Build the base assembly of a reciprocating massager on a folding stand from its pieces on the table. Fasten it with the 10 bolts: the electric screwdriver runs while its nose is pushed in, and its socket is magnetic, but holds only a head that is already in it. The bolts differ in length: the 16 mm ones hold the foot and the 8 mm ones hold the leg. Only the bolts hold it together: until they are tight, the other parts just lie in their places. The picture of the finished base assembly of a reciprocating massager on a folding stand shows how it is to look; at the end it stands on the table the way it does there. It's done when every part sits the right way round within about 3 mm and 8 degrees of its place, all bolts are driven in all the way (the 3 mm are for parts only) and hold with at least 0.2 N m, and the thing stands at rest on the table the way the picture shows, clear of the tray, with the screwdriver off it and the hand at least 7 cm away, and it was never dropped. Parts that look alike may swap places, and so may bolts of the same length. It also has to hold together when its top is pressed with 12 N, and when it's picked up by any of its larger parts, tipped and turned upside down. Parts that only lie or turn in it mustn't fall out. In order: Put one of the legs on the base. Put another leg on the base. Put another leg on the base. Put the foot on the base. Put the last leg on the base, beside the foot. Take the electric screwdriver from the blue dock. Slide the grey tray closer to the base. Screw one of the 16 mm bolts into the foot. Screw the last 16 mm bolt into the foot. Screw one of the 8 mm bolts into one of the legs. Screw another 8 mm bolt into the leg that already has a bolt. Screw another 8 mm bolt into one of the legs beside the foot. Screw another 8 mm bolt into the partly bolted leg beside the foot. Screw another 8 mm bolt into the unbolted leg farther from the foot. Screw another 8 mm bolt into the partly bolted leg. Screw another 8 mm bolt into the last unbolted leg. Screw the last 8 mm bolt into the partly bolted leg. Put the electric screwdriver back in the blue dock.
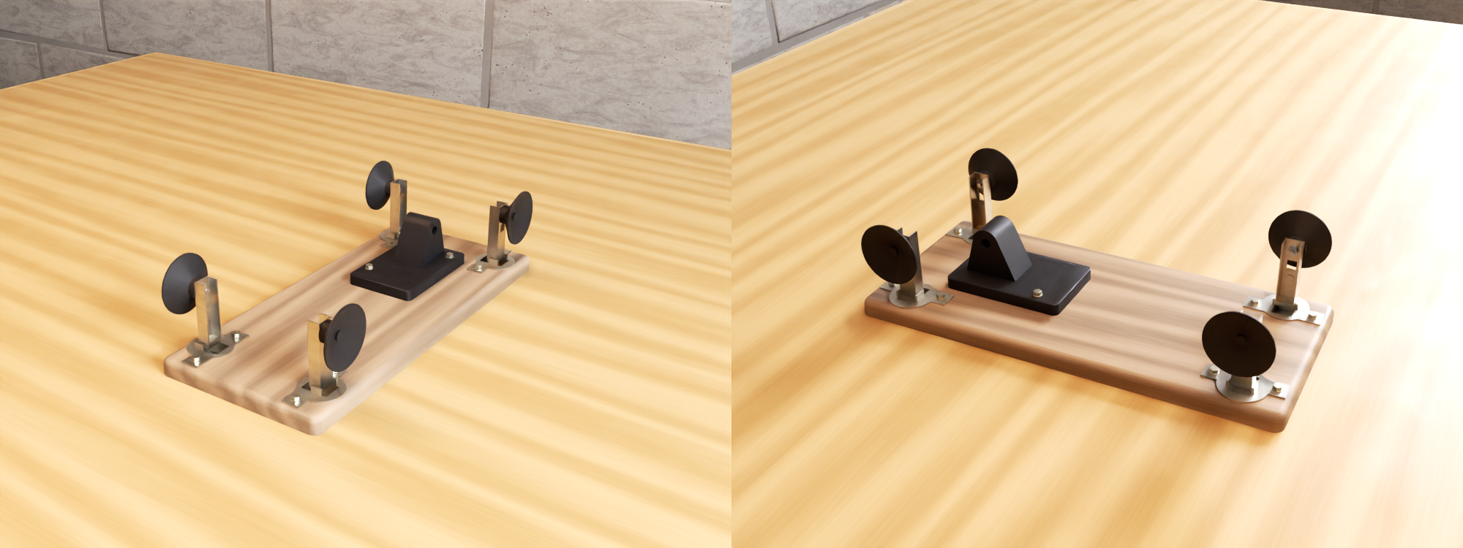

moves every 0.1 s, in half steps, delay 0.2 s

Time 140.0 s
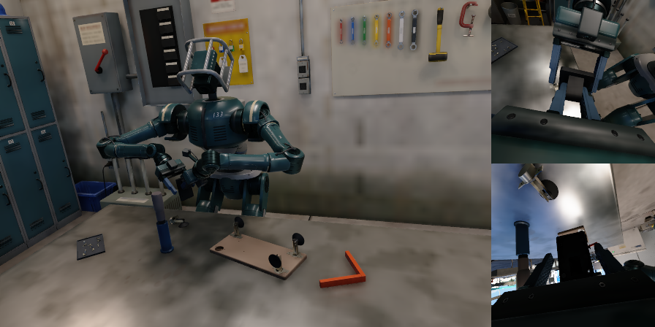C519 R427630575557561444570499571078e332599643 L430625571443560556570500571024e532606562

R424486516529512512500 L512514465488500484500
R408492514539516517500 L521524442479498473500
R398498515545520521500 L529532424472498466500
R397502513547522523500 L537532414468498461500
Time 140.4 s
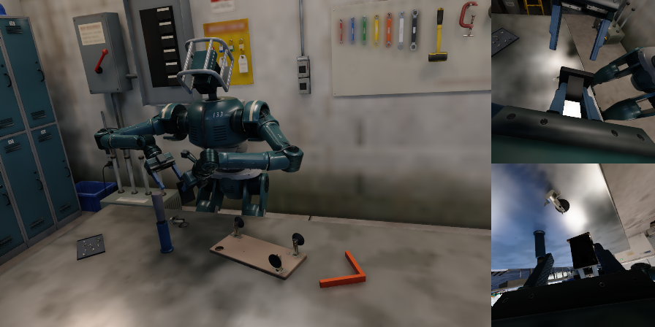C519 R413626580548573452575493565078e327590651 L432627566449568552570498571024e531604561

R399502509544524525500 L540534412468498461500
R397500508544526528500 L540534412467498462500
R399498509542528530500 L545536415466498461500
R403498511539526529500e507472481 L555538423466498461500
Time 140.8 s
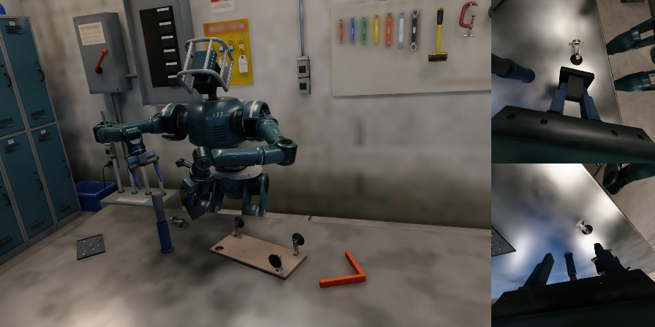C519 R390625582527593473587489548078e326583653 L440635547471590533568495573024e526596558

R416500510532522528500 L567536431466498461500e499474496
R439500506523518520500 L578528440466498461500
R461502505515512514500 L585520449464496462500
L592524456465496464500
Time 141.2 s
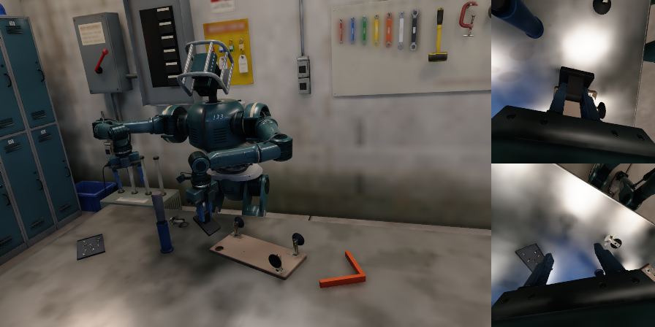C519 R371625584505600496596497529078e328578649 L453643531499600508565494576024e522591556

R497500500 L593524458464498465500
L587528463467498465500
L574532469471498470500
L554540477479498479500
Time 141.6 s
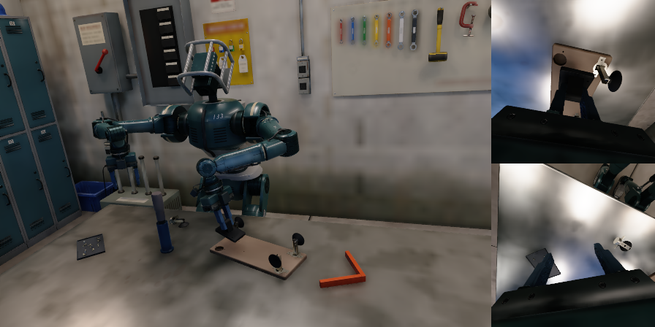C519 R368625585501600500597499526078e328577648 L473648521527595482562498578024e528587557

L531542484487500488500
L513532491495500494500
L503520497
hold
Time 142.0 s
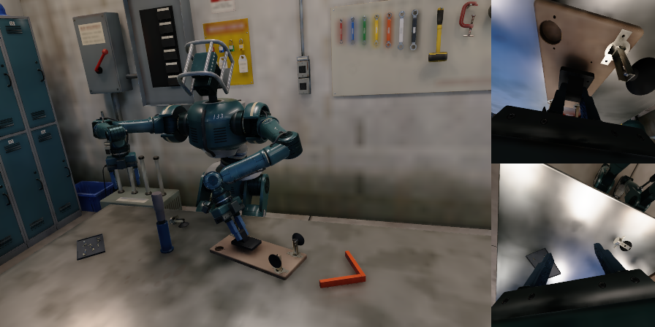C519 R368625585500600500597500526078e328577648 L483656516540586470561500579024e530590558

hold
hold
hold
L500500500
hold
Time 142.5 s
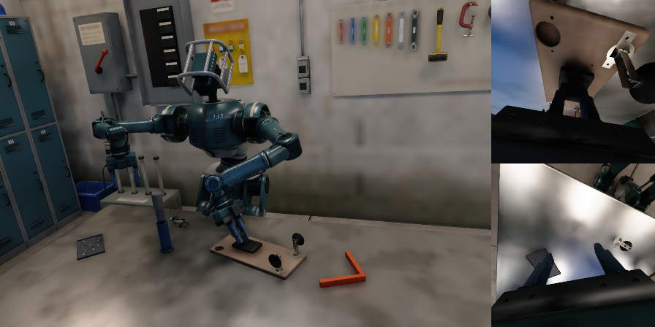C519 R368625585500600500597500526078e328577648 L483658516540586470561499579024e530591558

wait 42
L498500501
L497500503
L494500505
L492500507
L490500506
L490502506
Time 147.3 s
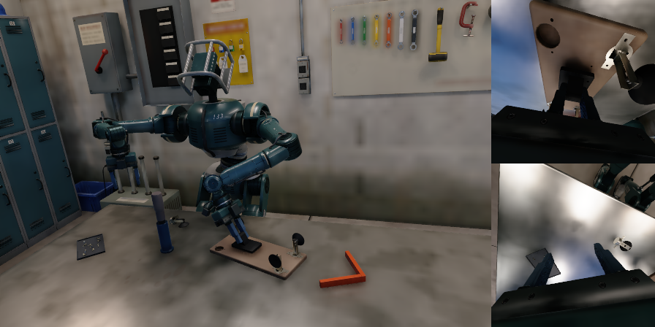C519 R368625585500600500597500526078e328577648 L483658517540586470561499579024e530591558

L491502508
L491502508
L490502506
L491502505
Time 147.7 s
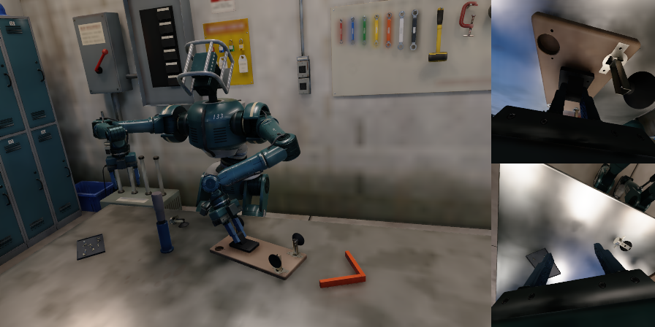C519 R368625585500600500597500526078e328577648 L480659519540586470561499579024e528591557

L493504504
L496506501
hold
L500504500
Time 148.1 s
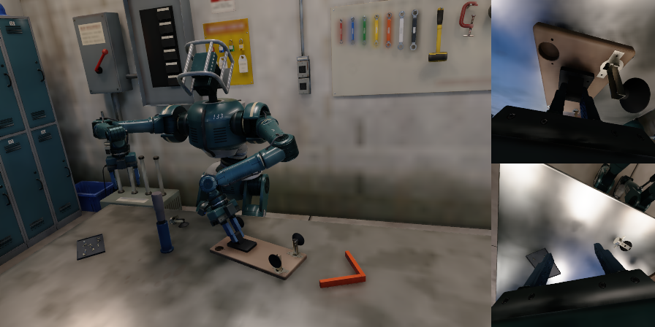C519 R368625585500600500597500526078e328577648 L478659520540587470561499579024e526592557

L500506500
L500506500
L500500500
hold
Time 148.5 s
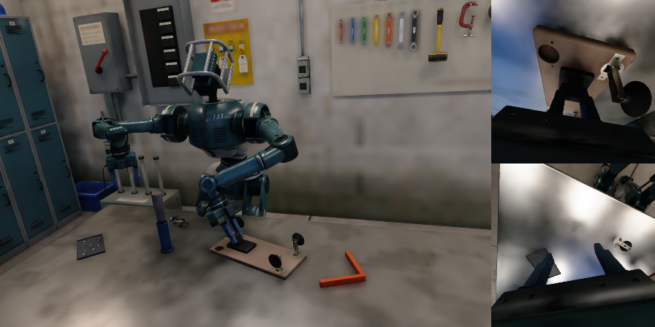C519 R368625585500600500597500526078e328577648 L478660519540586470561500579024e526592557

hold
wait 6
L501500502
hold
L501502502
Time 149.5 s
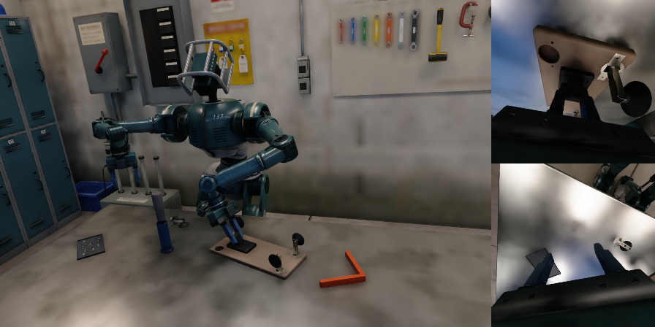C519 R368625585500600500597500526078e328577648 L478660519540587470561499579024e526592557

hold
hold
L500502500
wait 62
L500502500500500500520
hold
hold
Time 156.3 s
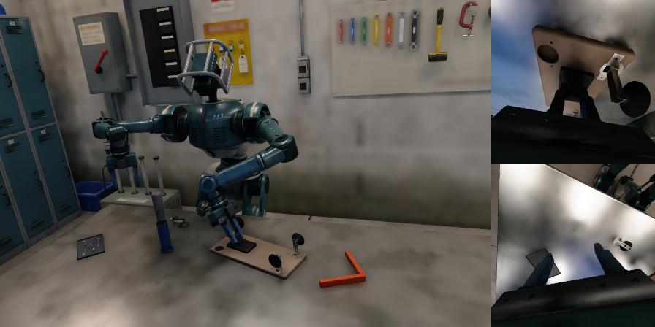C519 R368625585500600500597500526078e328577648 L478660520540587470561500579025e526592557

hold
hold
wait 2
L498496501
L495490504
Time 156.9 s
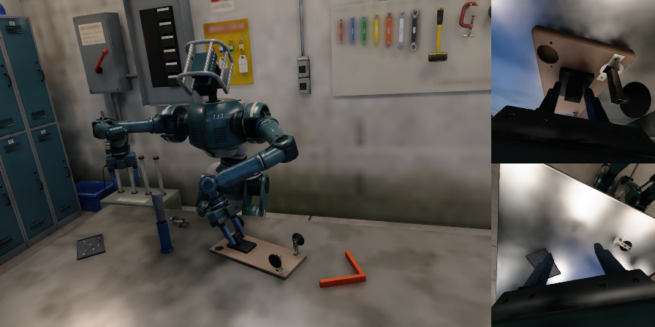C519 R368625585500600500597500526078e328577648 L478660520540587470561500579044e526592557

L489478509
L485464513501500502491
L482450513504500507500
L482440516509498516500
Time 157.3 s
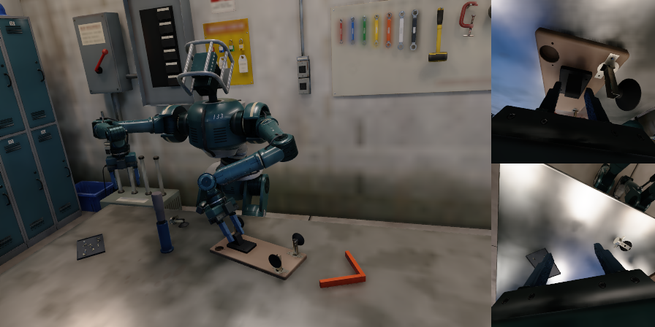C519 R368625585500600500597500526078e328577648 L477657521540587470561500579044e526591557

L476442521515498526500
L467450532520498535500
L453464541523496541500
L442480549523494541500
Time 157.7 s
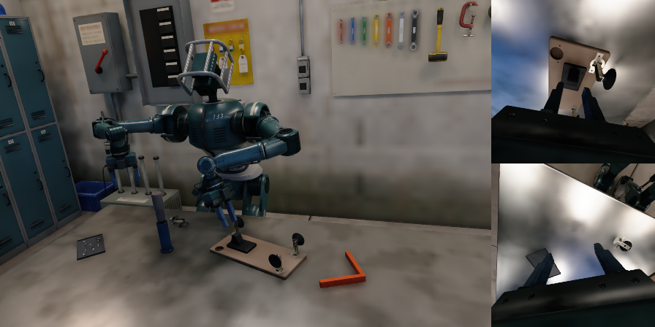C519 R368625585500600500597500526078e328577648 L472644526526594478560502580035e529587557

L434494555524496540500
L434500558526496541500
L434502558526496541500
L435500560524496540500
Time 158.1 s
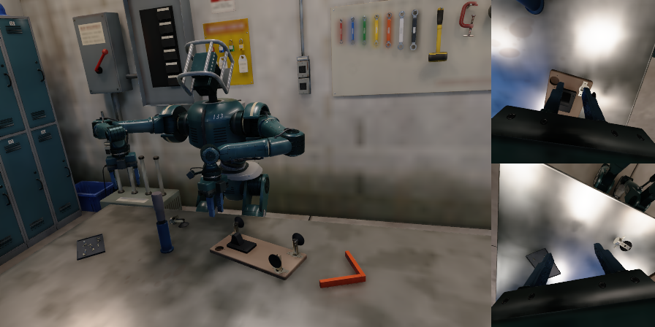C519 R368625585500600500597499526078e328577648 L459640537495600496556506582035e534588559

L437502558524496540500
L438508554527496540500
L443520553527498540500
L444530552527498540500
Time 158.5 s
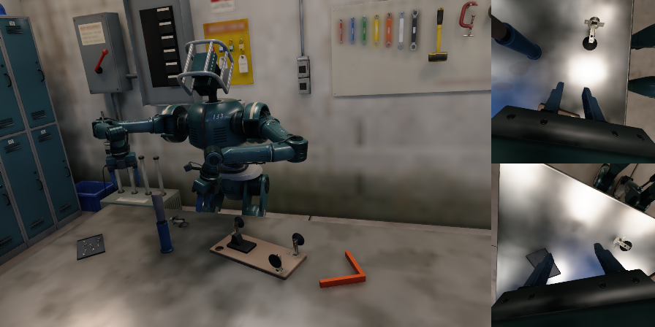C519 R368625585500600500597500526078e328577648 L444641550465593513551507586035e536595560

L444538549529498539500e507554517
L448544543529498539500
L452544537525498534500
L457538535519498528500
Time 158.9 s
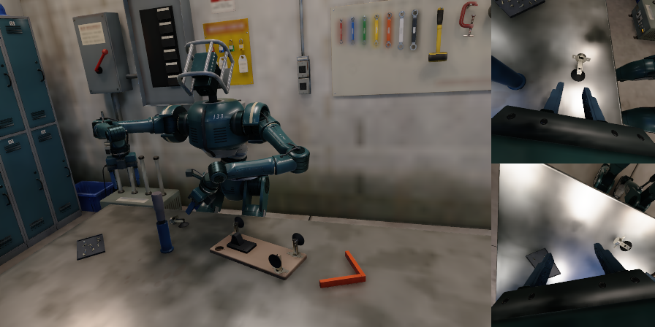C519 R368625585500600500597500526078e328577648 L432647560440574531548503587035e538606564

L464530529513498518500
L476520518507500508500
L489510509503500503500
hold
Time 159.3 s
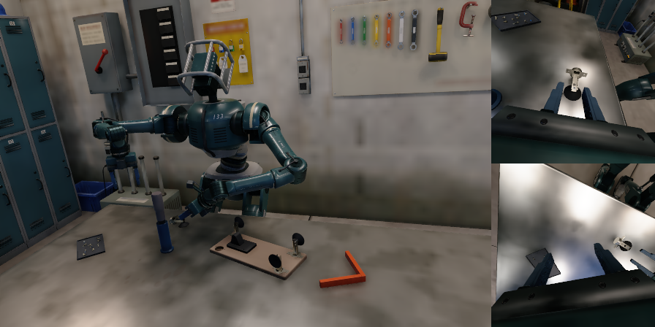C519 R368625585500600500597500526078e328577648 L423655567427557538547500588035e536618568

hold
hold
hold
L500500500
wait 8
L497504503
L492510507
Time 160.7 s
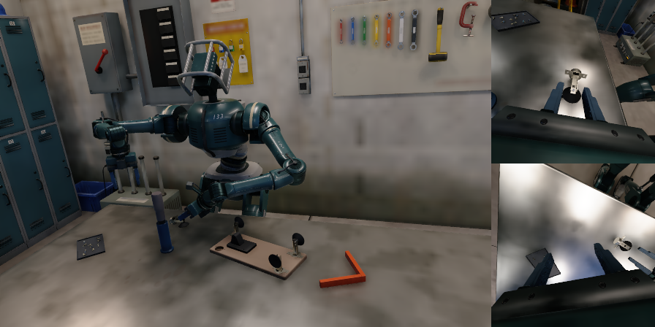C519 R368625585500600500597500526078e328577648 L423656568427556539547500588035e535619568

L485516510501502502500
L479518516
L477520520
L478520517
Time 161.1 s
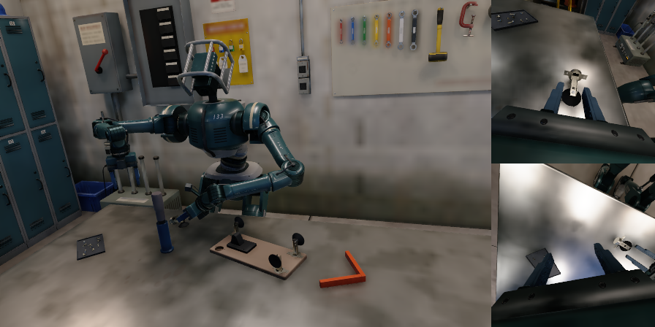C519 R368625585500600500597500526078e328577648 L419659570427556540548500588035e532621568

L479518513
L484514509498500501500
L490508506
L494504502
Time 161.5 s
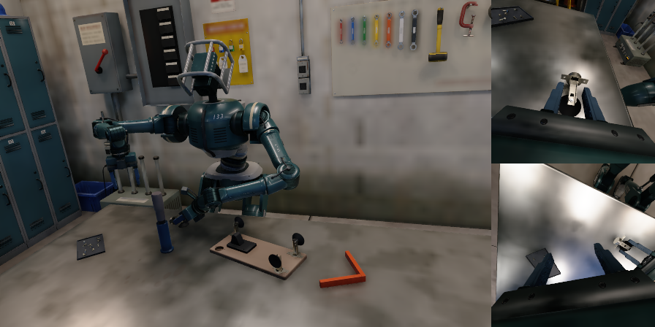C519 R368625585500600500597500526078e328577648 L415662573427556540548500588035e529623568

hold
hold
L500500500500500500464
hold
hold
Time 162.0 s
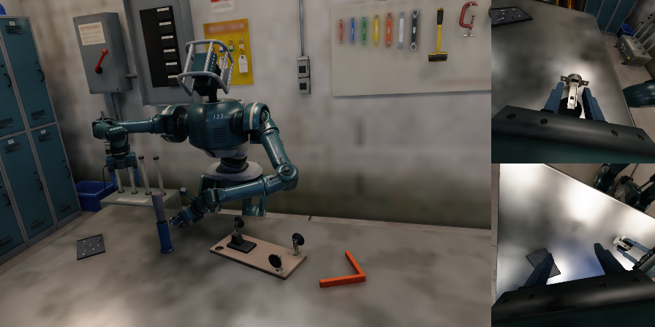C519 R368625585500600500597500526078e328577648 L414663574427555539548501588035e528624569

hold
hold
hold
hold
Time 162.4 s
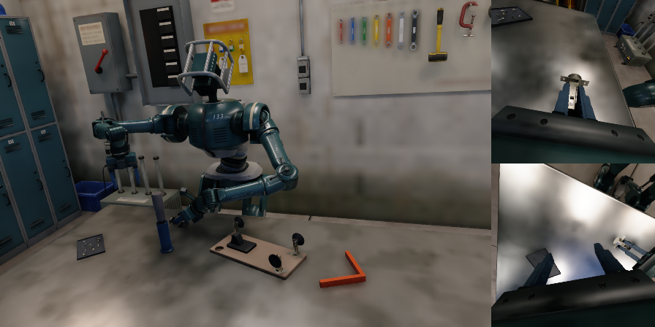C519 R368625585500600500597500526078e328577648 L414663574427555539548501588014e528624569

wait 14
L500496500
L500488500
L503478497497502500500
L509466489492504499500
L522462473477510499500
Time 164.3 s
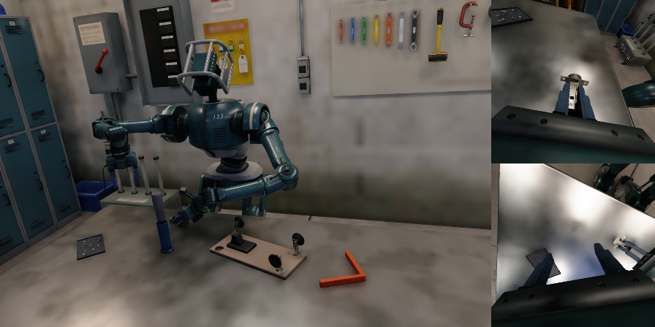C519 R368625585500600500597500526078e328577648 L414662574427555539548500588013e528624568

L537466454457520500500
L549476438442530498500
L559486424429538495500
L564494415425546491500
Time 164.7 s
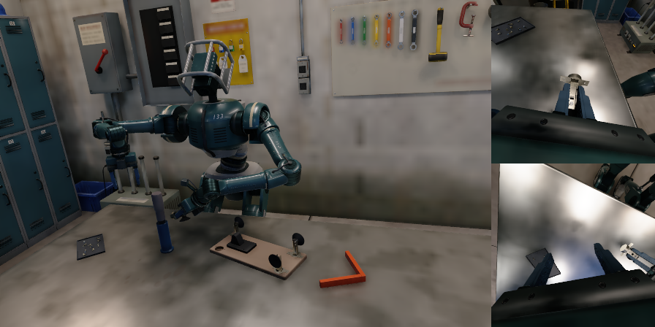C519 R368625585500600500597500526078e328577648 L419655568430563534555516582013e531617566

L567492412426550485500
L567490412429554483500e515450490
L565492416433556479500
L569490418437558473500
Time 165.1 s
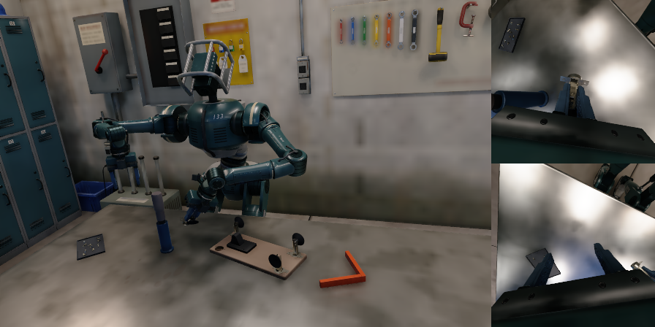C519 R368625585500600500597500526078e328577648 L433652550444581515579547540013e536607563

L569488421441562469500
L567488422447562467500
L564494425453558464500
L555506436462548469500
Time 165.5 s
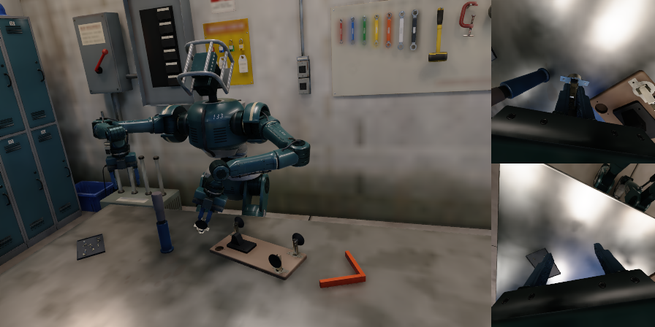C519 R368625585500600500597500526078e328577648 L448650532463593494591535479013e539598562

L538520453475534477500
L523526475487520485500
L508524491
L502516499
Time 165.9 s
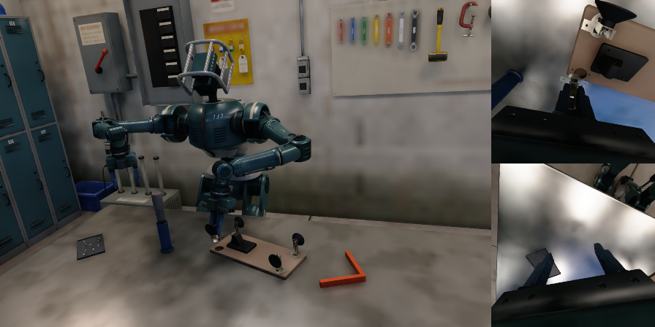C519 R368625585500600500597500526078e328577648 L460651519479595477581503441013e540595562

hold
hold
L498500501
hold
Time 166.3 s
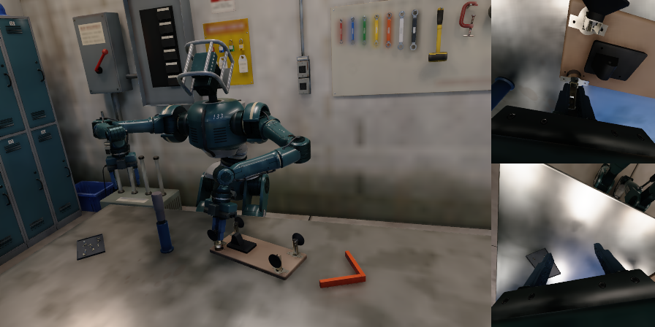C519 R368625585500600500597500526078e328577648 L461655517481595476579500439013e539596562

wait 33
L500502500497500500500
L499506498497502500500
L499510498
L500510500
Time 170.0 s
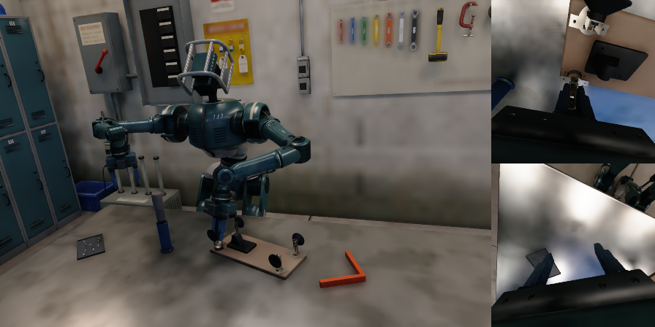C519 R368625585500600500597500526078e328577648 L461655517481595475579499439013e539596562

L501508502498500501500
L500508500
L500508500
L500506497
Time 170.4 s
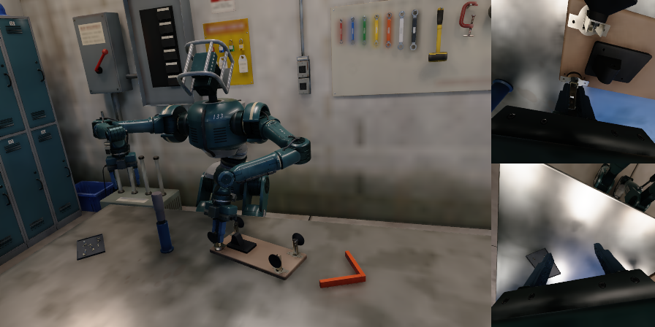C519 R368625585500600500597500526078e328577648 L461657517481595474579499438013e539597562

L500504497
hold
L499502496496500501500
L500504497493500504500
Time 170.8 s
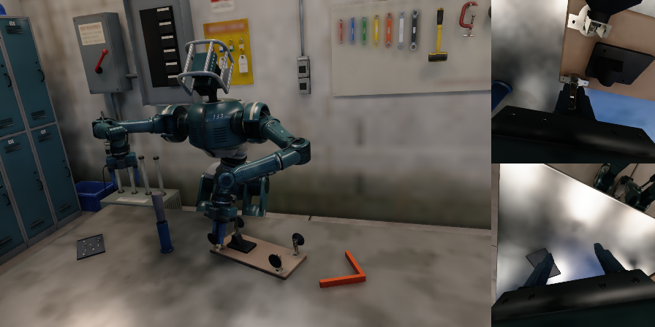C519 R368625585500600500597500526078e328577648 L461659517480595475579500438013e539598562

L502506499491500505500
L503506500491500508500
L503506500492500507500
L503508500495500504500
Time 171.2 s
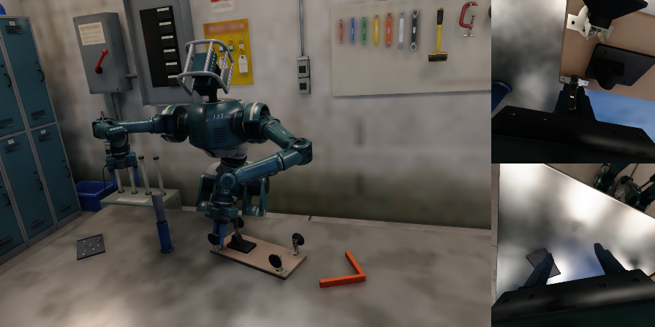C519 R368625585500600500597500526078e328577648 L461660517477592470578499438013e542598564

L500508500496500501500
L500508500
hold
L500508500500500500500
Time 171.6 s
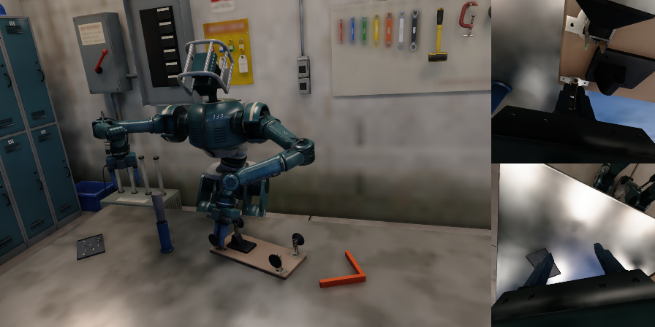C519 R368625585500600500597500526078e328577648 L461661517475591467578499438013e543599564

L500500500
hold
hold
hold
hold
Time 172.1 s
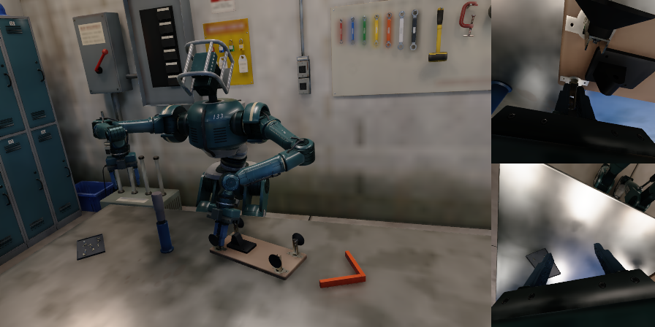C519 R368625585500600500597500526078e328577648 L461661517475591467578499438013e543599564

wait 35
L500500500500500500522
hold
hold
hold
hold
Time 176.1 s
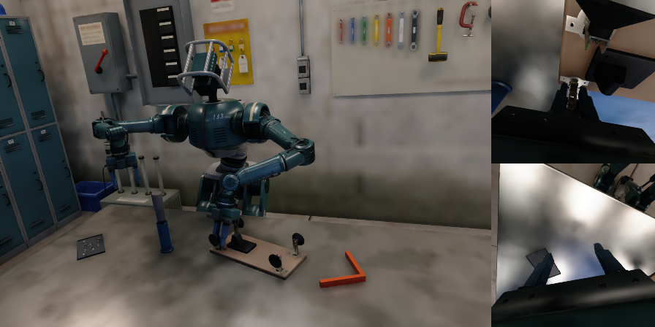C519 R368625585500600500597500526078e328577648 L461661517475591467578499438026e543599564

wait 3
L503498500
L504492502
L505482506
L509468511
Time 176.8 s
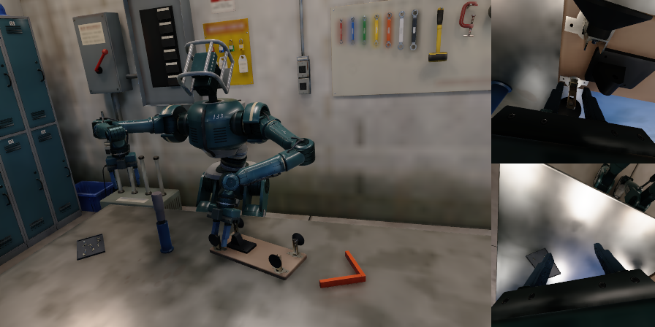C519 R368625585500600500597500526078e328577648 L461660518475591467578499438035e544599564

L515452514503496500526
L513436515505486503500
L509424516510474505500
L503418513518458508500
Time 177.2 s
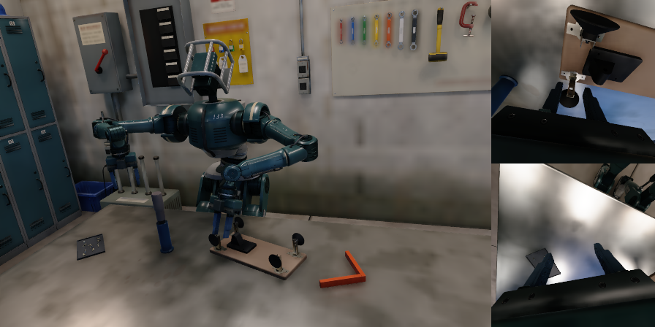C519 R368625585500600500597500526078e328577648 L464652520475591467580500440043e547596565

L501410507523442511500
L503404503525434513500
L504402502525430510500
L500404503524430509500
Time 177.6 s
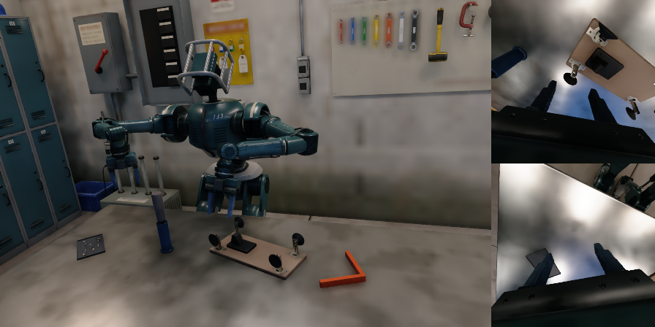C519 R368625585500600500597500526078e328577648 L465633522479594472595513473061e547590565

L489412502524430509500
L469426504522428507500
L444444506521428506500e426460477
L423464509518428505500
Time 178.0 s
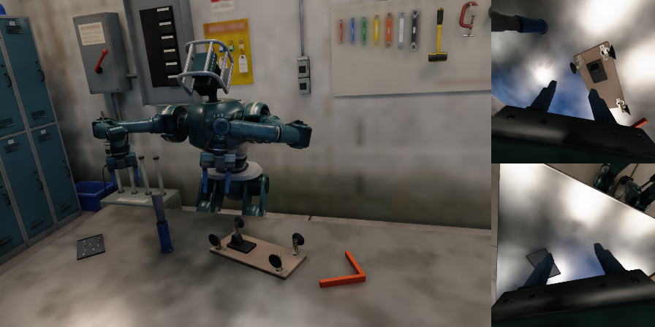C519 R368625585500600500597500526078e328577648 L463612523485597480594520529061e540582561

L411480511518428503500
L403492514517428501500
L399502512516426500500
L397510508513426499500
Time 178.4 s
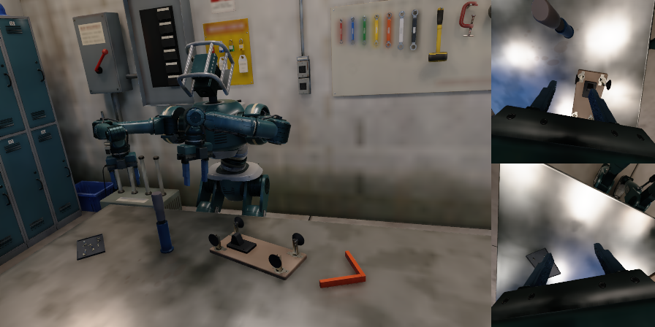C519 R368625585500600500597500526078e328577648 L446605524492599488563514576061e521575556

L399514506511428498500
L406516505510430496500
L420516503507438496500
L446512502504456499500
